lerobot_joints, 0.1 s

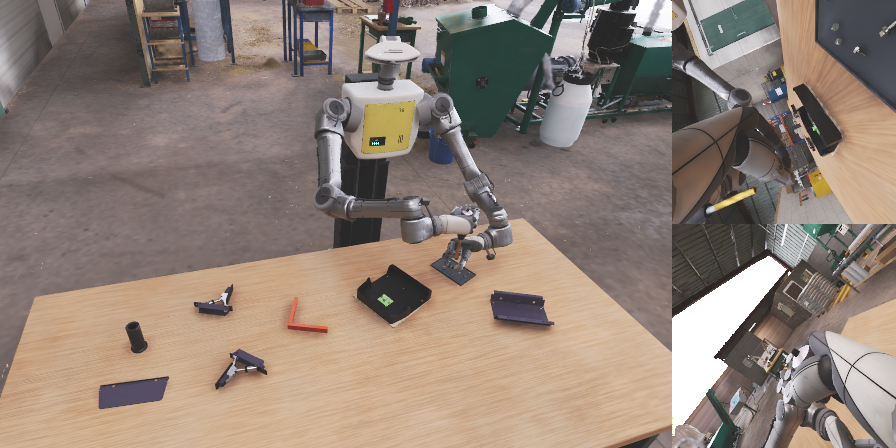R joints 54 24 -29 77 124 -53 26, 674 80 1117, -59 80 4, 81 59 2, 0, tips 22 61 117, 21 38 77, 6 37 76, -10 33 70. L joints 33 24 -19 84 105 -65 -147, 693 35 887, 65 -72 -24, 74 68 -3, 0, tips 19 -45 123, 20 -56 124, 7 -48 68, -11 -46 61. Torso joints 731. Base. Camera 1674 -729 1892, -77 26 -58, 29 95 4
{"right_j1.pos": 54.3, "right_j2.pos": 24.4, "right_j3.pos": -28.8, "right_j4.pos": 77.4, "right_j5.pos": 124.4, "right_j6.pos": -53.1, "right_j7.pos": 26.1, "right_grip.pos": 0, "right_thumb_x.pos": 21.8, "right_thumb_y.pos": 60.9, "right_thumb_z.pos": 116.8, "right_index_x.pos": 21.2, "right_index_y.pos": 37.7, "right_index_z.pos": 77.1, "right_middle_x.pos": 5.9, "right_middle_y.pos": 36.8, "right_middle_z.pos": 76.3, "right_ring_x.pos": -9.7, "right_ring_y.pos": 33.2, "right_ring_z.pos": 70.4, "left_j1.pos": 32.5, "left_j2.pos": 24.3, "left_j3.pos": -19.0, "left_j4.pos": 84.3, "left_j5.pos": 104.7, "left_j6.pos": -64.8, "left_j7.pos": -147.0, "left_grip.pos": 0, "left_thumb_x.pos": 18.7, "left_thumb_y.pos": -45.1, "left_thumb_z.pos": 122.7, "left_index_x.pos": 19.9, "left_index_y.pos": -56.2, "left_index_z.pos": 123.7, "left_middle_x.pos": 7.2, "left_middle_y.pos": -48.2, "left_middle_z.pos": 68.3, "left_ring_x.pos": -10.9, "left_ring_y.pos": -45.9, "left_ring_z.pos": 60.8, "t1.pos": 730.7, "forward.pos": 0.0, "left.pos": 0.0, "turn_left.pos": 0.0}

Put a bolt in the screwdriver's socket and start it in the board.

{"right_j1.pos": 52.6, "right_j2.pos": 23.7, "right_j3.pos": -29.3, "right_j4.pos": 77.7, "right_j5.pos": 125.1, "right_j6.pos": -55.2, "right_j7.pos": 23.7, "right_grip.pos": 0, "right_thumb_x.pos": 24.2, "right_thumb_y.pos": 70.8, "right_thumb_z.pos": 111.4, "right_index_x.pos": 21.3, "right_index_y.pos": 48.5, "right_index_z.pos": 60.1, "right_middle_x.pos": 6.2, "right_middle_y.pos": 47.8, "right_middle_z.pos": 60.5, "right_ring_x.pos": -10.4, "right_ring_y.pos": 45.3, "right_ring_z.pos": 56.4, "left_j1.pos": 32.6, "left_j2.pos": 24.3, "left_j3.pos": -19.1, "left_j4.pos": 84.2, "left_j5.pos": 104.6, "left_j6.pos": -64.8, "left_j7.pos": -146.9, "left_grip.pos": 0, "left_thumb_x.pos": 20.7, "left_thumb_y.pos": -51.2, "left_thumb_z.pos": 119.8, "left_index_x.pos": 20.6, "left_index_y.pos": -51.5, "left_index_z.pos": 121.4, "left_middle_x.pos": 7.2, "left_middle_y.pos": -47.9, "left_middle_z.pos": 69.0, "left_ring_x.pos": -10.9, "left_ring_y.pos": -45.1, "left_ring_z.pos": 61.2, "t1.pos": 731.2, "forward.pos": 0.0, "left.pos": 0.1, "turn_left.pos": 0.0}
